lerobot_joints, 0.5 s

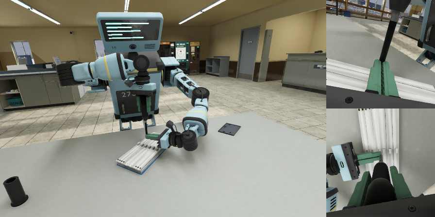R joints 129 12 -85 96 -83 97 119, 466 0 233, 4 -2 -100, -58 -81 0, 34. L joints 99 19 -97 58 -14 86 -112, 472 8 92, -63 -77 -9, -77 63 0, 2. Torso joints 376. Base. Camera 1173 -84 474, -92 23 -32, 25 97 -4
{"right_j1.pos": 129.0, "right_j2.pos": 12.5, "right_j3.pos": -85.3, "right_j4.pos": 95.5, "right_j5.pos": -82.6, "right_j6.pos": 96.8, "right_j7.pos": 119.5, "right_grip.pos": 31, "left_j1.pos": 98.6, "left_j2.pos": 19.4, "left_j3.pos": -96.9, "left_j4.pos": 57.8, "left_j5.pos": -13.9, "left_j6.pos": 86.0, "left_j7.pos": -111.6, "left_grip.pos": 2, "t1.pos": 376.1, "forward.pos": 0.0, "left.pos": 0.0, "turn_left.pos": 0.0}

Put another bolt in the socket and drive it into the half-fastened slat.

{"right_j1.pos": 129.0, "right_j2.pos": 12.8, "right_j3.pos": -85.3, "right_j4.pos": 95.1, "right_j5.pos": -82.6, "right_j6.pos": 97.0, "right_j7.pos": 118.8, "right_grip.pos": 0, "left_j1.pos": 98.6, "left_j2.pos": 19.3, "left_j3.pos": -96.8, "left_j4.pos": 56.9, "left_j5.pos": -13.9, "left_j6.pos": 86.9, "left_j7.pos": -111.7, "left_grip.pos": 15, "t1.pos": 376.1, "forward.pos": 0.0, "left.pos": 0.0, "turn_left.pos": 0.0}
